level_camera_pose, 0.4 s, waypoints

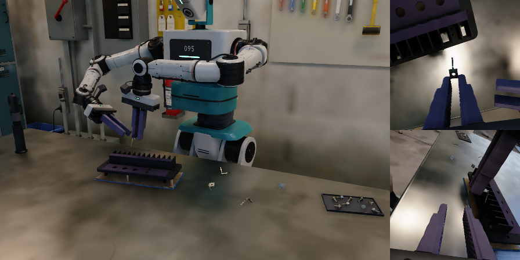R -273 394 1248, 76 45 -47, -41 -23 -88, 28. L -211 383 1174, -15 98 11, -90 -18 39, 12. Base. Camera 495, 0 29 96, 100 0 0
R432598562576545453459477412028 L447596544485598511410482539012 B500500500

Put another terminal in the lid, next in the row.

R436594568576545453459477412028 L458596531498600501404498527000
